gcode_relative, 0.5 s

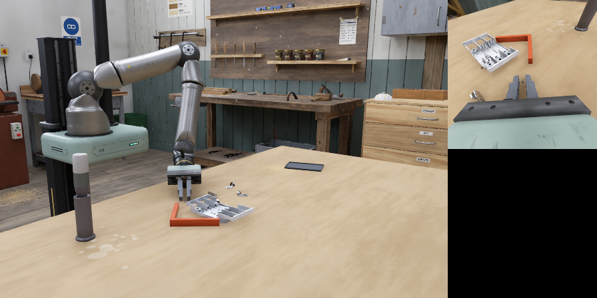R 446 64 17, 62 -63 -47, -71 -70 0, 13. Base. Camera 1291 -777 430, -62 76 -22, 78 63 0

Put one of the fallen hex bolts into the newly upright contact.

G91 G1 X0.4 Y-0.5 Z-2.6 A-0.2 B0.3 C-1.2 S13.0
